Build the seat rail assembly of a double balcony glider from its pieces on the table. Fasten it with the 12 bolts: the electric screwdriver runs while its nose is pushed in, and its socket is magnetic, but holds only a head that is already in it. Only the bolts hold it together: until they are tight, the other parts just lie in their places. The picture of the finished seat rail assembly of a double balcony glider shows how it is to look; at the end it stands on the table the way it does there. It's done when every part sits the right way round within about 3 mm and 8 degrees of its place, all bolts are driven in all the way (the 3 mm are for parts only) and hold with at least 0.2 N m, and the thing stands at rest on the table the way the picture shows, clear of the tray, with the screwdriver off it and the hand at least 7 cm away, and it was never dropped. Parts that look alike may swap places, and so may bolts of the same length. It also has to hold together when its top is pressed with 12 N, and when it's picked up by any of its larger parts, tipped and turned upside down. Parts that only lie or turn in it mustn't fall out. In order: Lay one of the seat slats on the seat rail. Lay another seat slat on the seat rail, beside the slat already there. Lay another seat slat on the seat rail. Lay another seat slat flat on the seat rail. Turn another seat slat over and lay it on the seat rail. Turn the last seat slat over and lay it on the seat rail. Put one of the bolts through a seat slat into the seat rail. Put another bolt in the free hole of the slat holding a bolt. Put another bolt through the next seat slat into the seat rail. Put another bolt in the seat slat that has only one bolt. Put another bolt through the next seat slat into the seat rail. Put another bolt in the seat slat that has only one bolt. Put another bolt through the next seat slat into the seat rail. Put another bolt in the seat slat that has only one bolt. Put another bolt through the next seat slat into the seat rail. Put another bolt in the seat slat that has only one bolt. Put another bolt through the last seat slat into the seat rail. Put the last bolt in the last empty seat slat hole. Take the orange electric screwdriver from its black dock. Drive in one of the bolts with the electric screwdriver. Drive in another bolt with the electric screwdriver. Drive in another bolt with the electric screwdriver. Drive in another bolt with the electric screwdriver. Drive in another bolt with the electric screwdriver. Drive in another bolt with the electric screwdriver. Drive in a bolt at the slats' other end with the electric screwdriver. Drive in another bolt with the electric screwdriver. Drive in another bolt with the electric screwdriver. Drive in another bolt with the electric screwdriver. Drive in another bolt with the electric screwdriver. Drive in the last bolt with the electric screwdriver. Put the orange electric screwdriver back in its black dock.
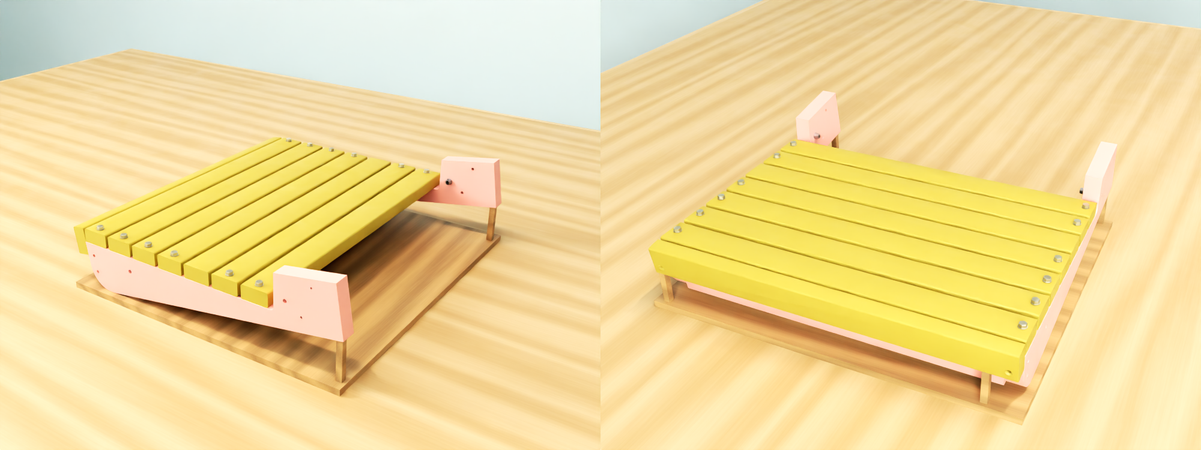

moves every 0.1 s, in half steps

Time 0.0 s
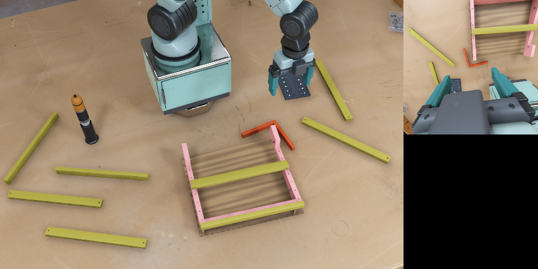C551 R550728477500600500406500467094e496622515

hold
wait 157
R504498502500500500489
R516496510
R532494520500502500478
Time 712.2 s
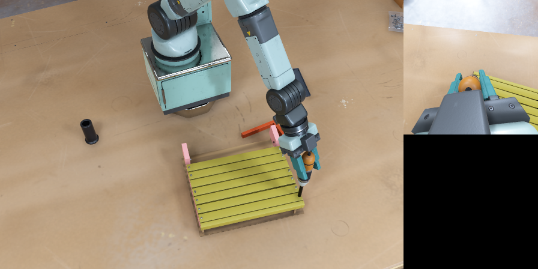C551 R559750419531586460421500438039e506640486

hold
hold
R500510500
hold
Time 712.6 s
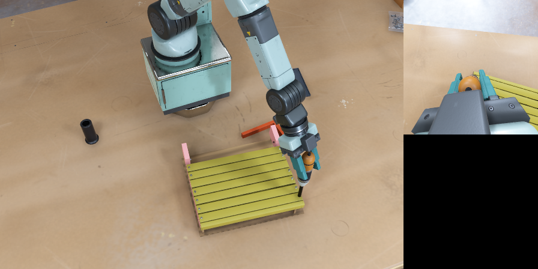C551 R559750419531586460421500438039e506640486

R498510501
R498510501
hold
R500512500
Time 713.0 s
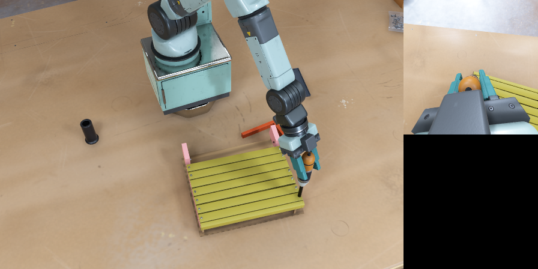C551 R559750419531586460421500438039e507640486

hold
R498510501
R498510501
hold
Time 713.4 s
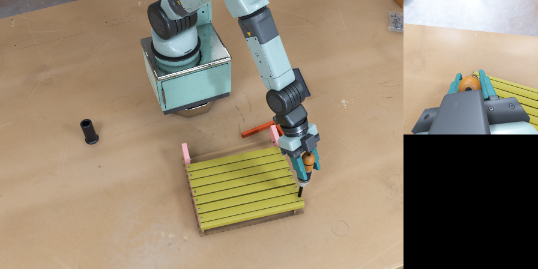C551 R559750419531586460421500438039e507640486

hold
R500512500
hold
hold
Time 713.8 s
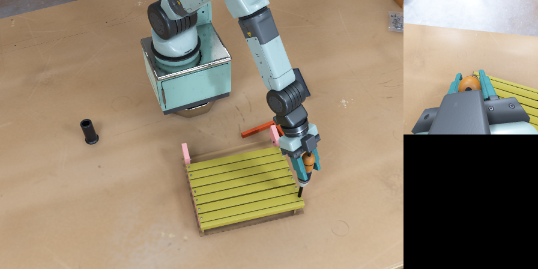C551 R559750419531586460421500438039e507640486

hold
hold
hold
R498512501
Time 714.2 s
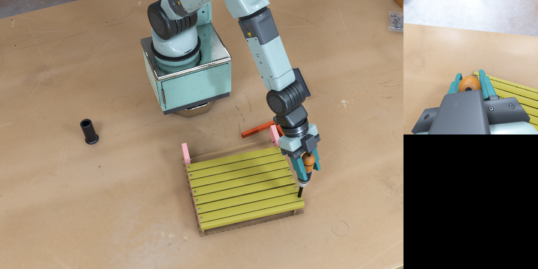C551 R559751419531586460421500438039e507641486

hold
hold
hold
hold
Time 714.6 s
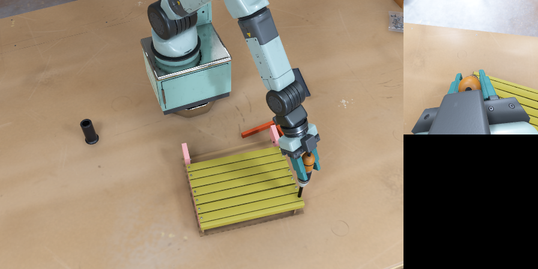C551 R559751419531586460421500438039e507641486

hold
hold
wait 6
R498510501
R498494501
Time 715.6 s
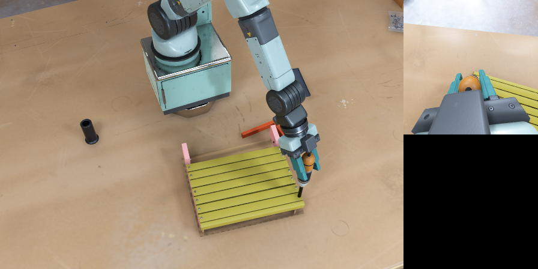C551 R559751419531586460421500438039e507640486

R498478501
R497470505
R496466511
R496478524
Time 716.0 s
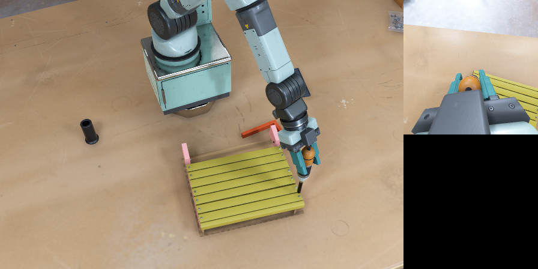C551 R559745421531586460421500438039e505637489

R495492535
R494502531
R495506519
hold
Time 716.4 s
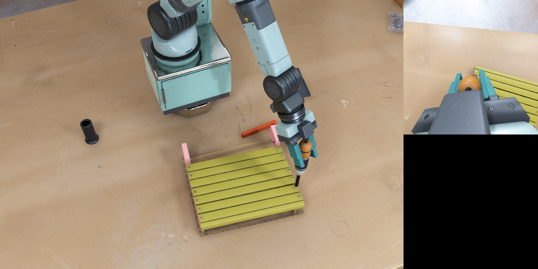C551 R558746426531586460421500438039e505635493

hold
hold
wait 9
R500500500
R500504500
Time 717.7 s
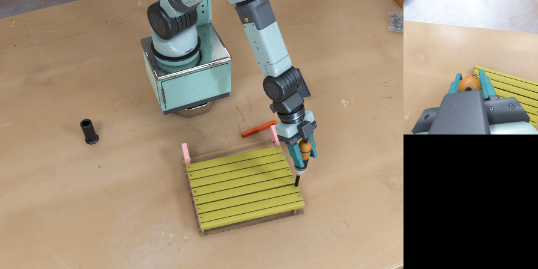C551 R558746426531586460421500438039e505635493

R501510502
R500512503
R498512501
R498514501
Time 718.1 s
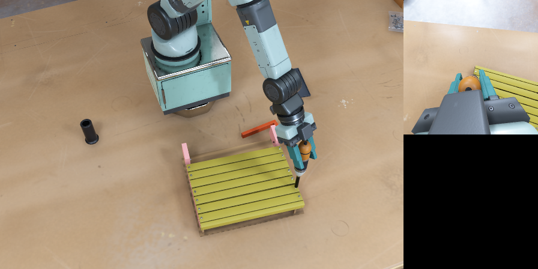C551 R558748426531586460421500438039e506636492

hold
hold
hold
R498510501
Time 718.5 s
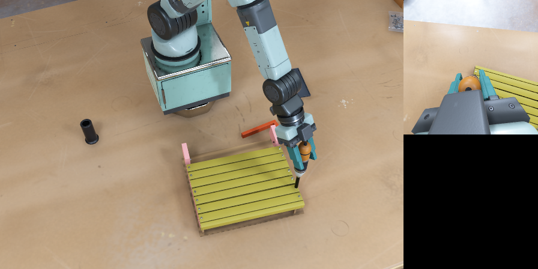C551 R558749426531586460421500438039e506636492

hold
R498510501
hold
R500510500
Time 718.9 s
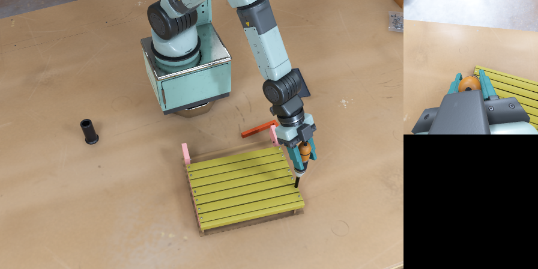C551 R558749426531586460421500438039e506637491

hold
R498510501
R498512501
hold
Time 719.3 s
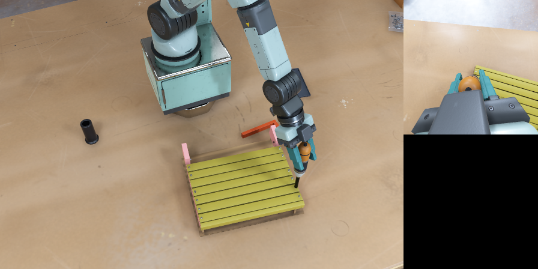C551 R558749426531586460421500438039e506637491

hold
hold
hold
hold
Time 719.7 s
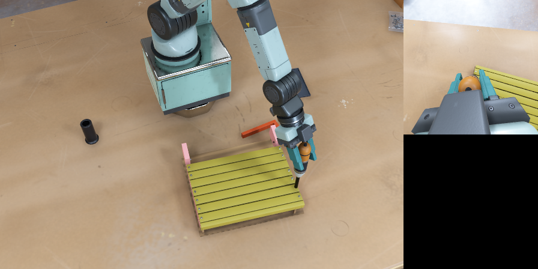C551 R558750426531586460421500438039e507637491

hold
hold
hold
hold
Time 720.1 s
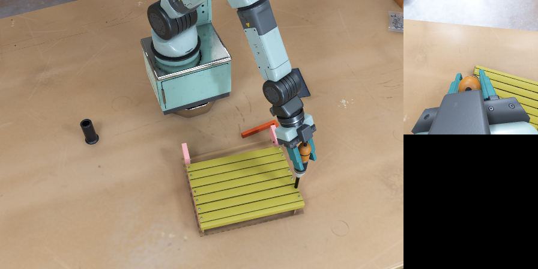C551 R558750426531586460421500438039e507637491

hold
hold
hold
R497510500
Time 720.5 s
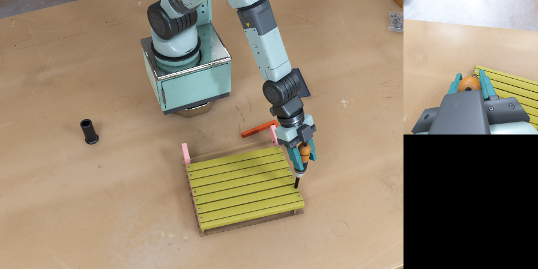C551 R558750426531586460421500438039e507637491

hold
R500512500
hold
R498510501
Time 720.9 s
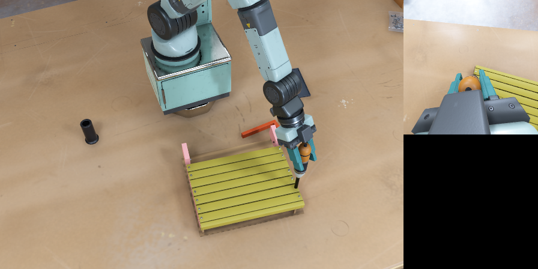C551 R558750426531586460421500438039e507637491

hold
hold
R500512500
hold
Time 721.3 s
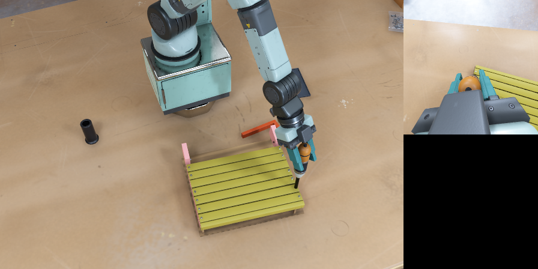C551 R558750426531586460421500438039e507637491

hold
hold
hold
hold
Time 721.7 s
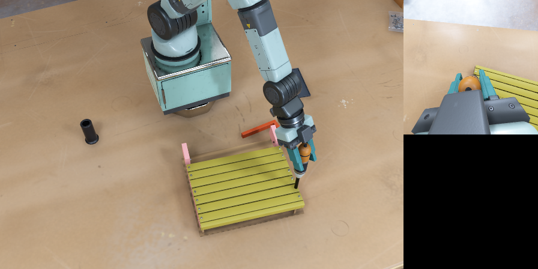C551 R558750426531586460421500438039e507637491

R497510500
hold
R497512500
hold
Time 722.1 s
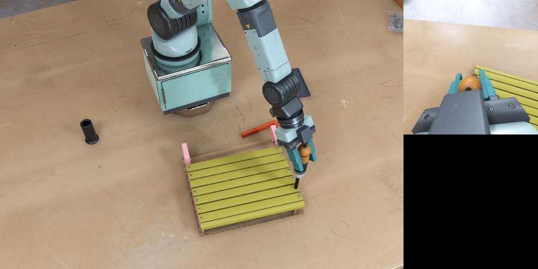C551 R558751426531586460421500438039e507637490

hold
R498510501
hold
R500510500
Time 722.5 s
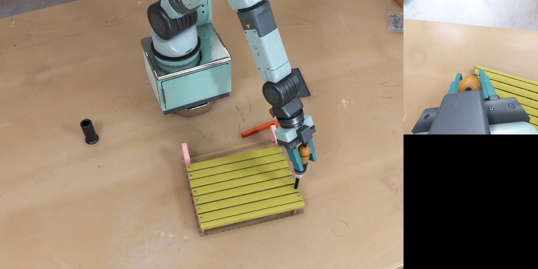C551 R558751426531586460422500438039e507637490

hold
R497512500
hold
hold
hold
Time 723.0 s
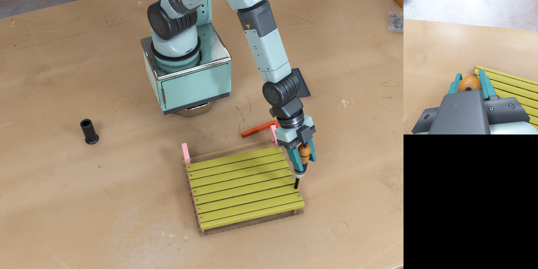C551 R558751426531586460421500438039e507638490

hold
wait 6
R500500500
R500482500500500500500
R498470504
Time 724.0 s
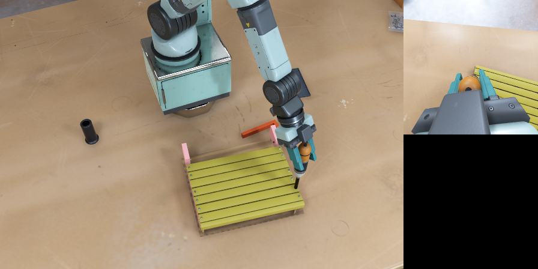C551 R558749426531586460421500438039e506637491

R498466510
R497474521
R493488532
R494498534
